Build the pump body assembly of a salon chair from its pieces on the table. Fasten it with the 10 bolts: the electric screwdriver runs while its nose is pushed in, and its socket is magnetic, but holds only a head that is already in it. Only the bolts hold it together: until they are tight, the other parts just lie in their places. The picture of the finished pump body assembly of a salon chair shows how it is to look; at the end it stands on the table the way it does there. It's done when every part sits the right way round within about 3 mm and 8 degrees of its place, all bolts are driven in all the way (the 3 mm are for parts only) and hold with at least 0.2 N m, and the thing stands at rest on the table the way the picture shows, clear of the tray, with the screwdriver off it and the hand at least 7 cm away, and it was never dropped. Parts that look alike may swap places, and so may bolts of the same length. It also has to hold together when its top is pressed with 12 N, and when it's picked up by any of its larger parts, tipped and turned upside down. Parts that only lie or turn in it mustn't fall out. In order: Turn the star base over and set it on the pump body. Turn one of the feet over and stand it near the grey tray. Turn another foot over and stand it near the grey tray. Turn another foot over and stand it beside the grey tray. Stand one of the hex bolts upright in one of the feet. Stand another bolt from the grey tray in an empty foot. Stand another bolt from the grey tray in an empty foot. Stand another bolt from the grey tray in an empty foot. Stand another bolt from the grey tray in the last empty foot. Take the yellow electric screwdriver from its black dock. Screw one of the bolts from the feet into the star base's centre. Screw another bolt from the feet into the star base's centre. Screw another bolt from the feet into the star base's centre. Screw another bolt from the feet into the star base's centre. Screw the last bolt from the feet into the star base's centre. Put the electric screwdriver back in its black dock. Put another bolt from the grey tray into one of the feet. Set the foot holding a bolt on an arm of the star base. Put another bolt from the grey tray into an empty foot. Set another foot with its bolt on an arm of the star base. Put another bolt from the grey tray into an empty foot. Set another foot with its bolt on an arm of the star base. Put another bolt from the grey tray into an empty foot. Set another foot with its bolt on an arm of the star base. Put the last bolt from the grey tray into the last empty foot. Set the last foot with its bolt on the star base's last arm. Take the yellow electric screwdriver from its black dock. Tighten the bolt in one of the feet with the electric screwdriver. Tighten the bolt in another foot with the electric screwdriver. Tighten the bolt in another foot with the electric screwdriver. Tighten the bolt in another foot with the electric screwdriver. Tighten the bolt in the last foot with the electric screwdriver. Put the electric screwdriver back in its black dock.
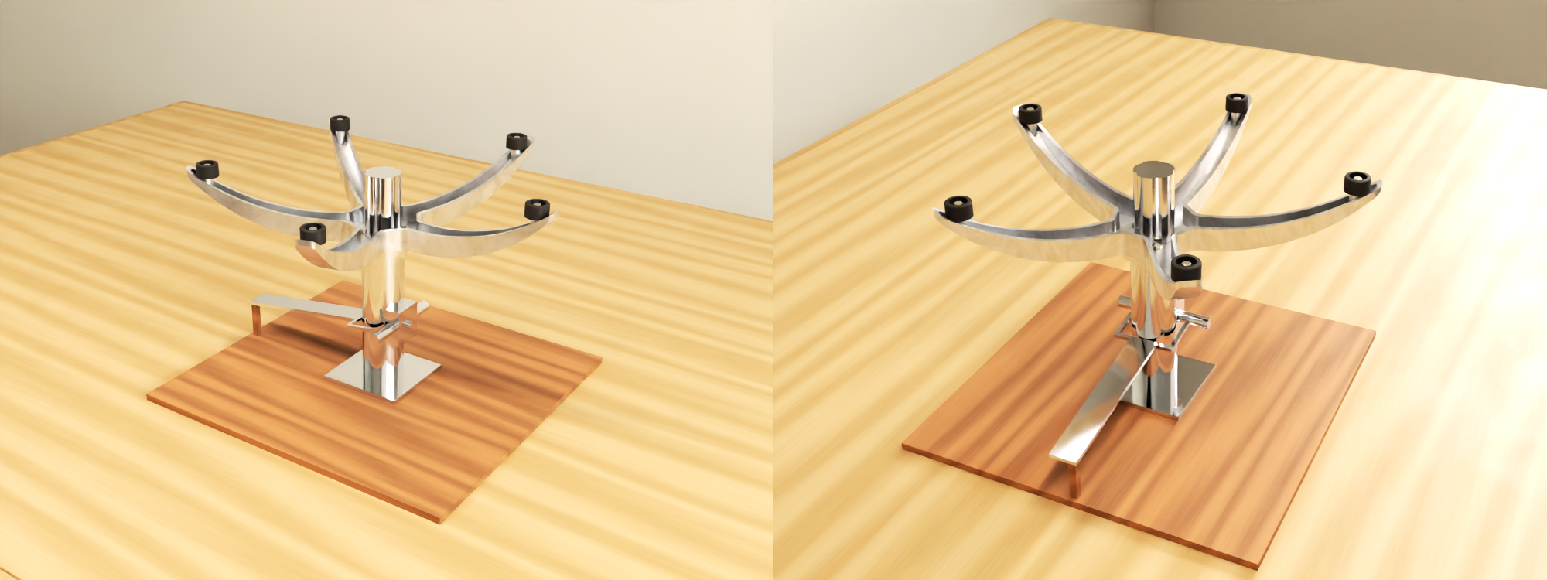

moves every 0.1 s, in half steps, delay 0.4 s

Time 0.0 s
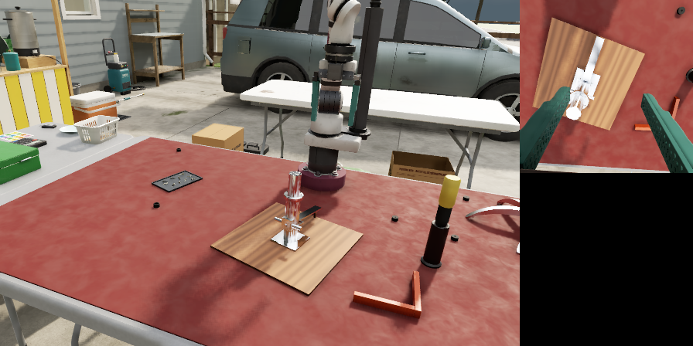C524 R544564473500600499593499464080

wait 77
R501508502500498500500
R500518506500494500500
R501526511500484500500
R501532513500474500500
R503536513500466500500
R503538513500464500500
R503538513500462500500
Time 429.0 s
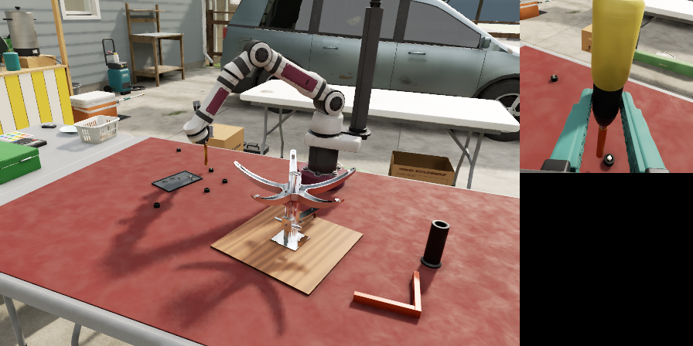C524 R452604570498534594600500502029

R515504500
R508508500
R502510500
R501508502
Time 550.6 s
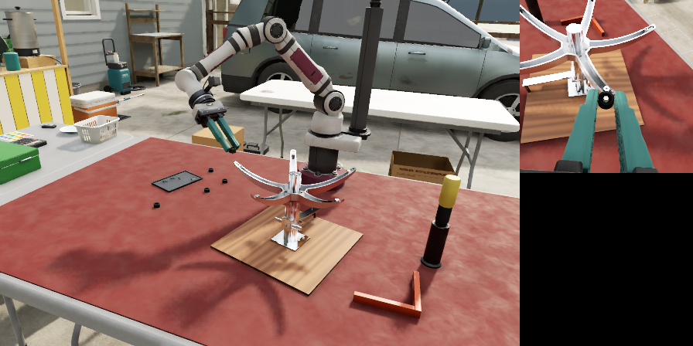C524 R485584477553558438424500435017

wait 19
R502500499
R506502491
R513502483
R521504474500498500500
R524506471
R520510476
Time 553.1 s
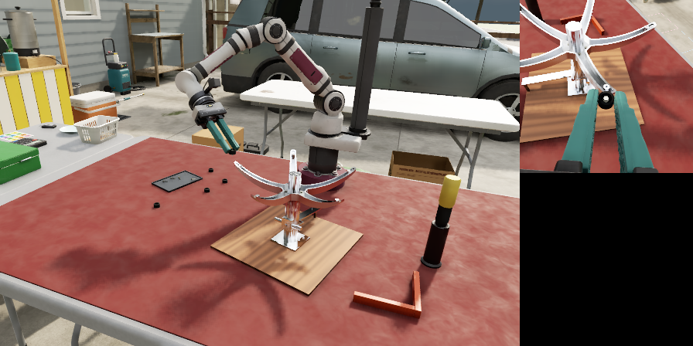C524 R485585477553559438424500435017

R512514485
R506514491
R503512497
R500510500
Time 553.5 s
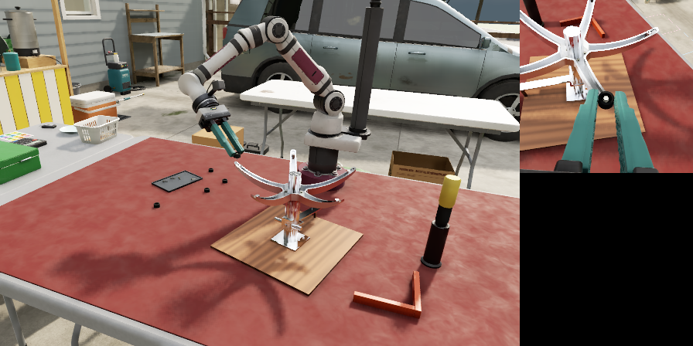C524 R488586473553559439424500435017

R500508500
R500506500
hold
R502502499
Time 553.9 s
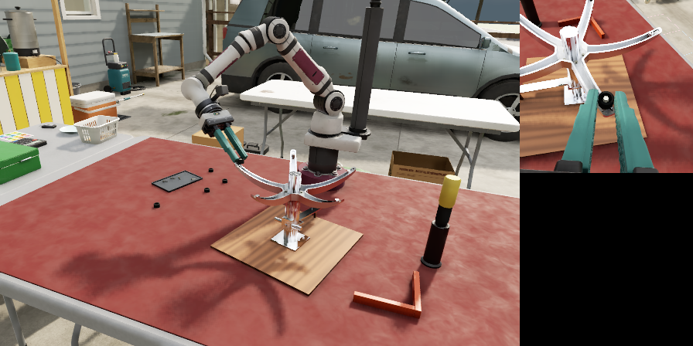C524 R491589470553559439424500435017

R504502499
hold
hold
R500502500
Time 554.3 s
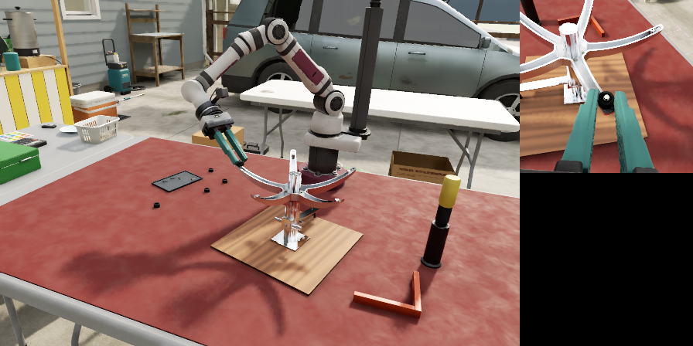C524 R491590470553559439424500435017

R498500501
R496500501
hold
R500502500
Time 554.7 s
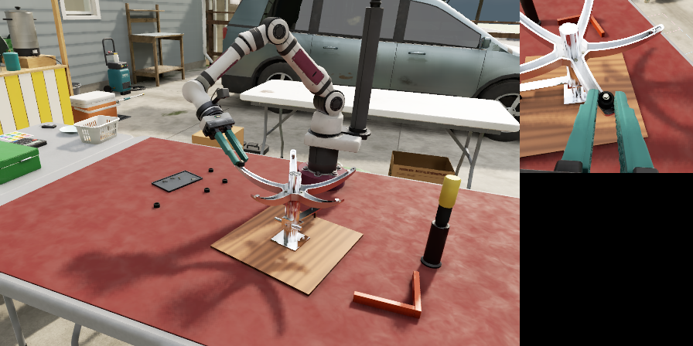C524 R491590470553559439424500435017

R502502499
R502502499
hold
R500502500
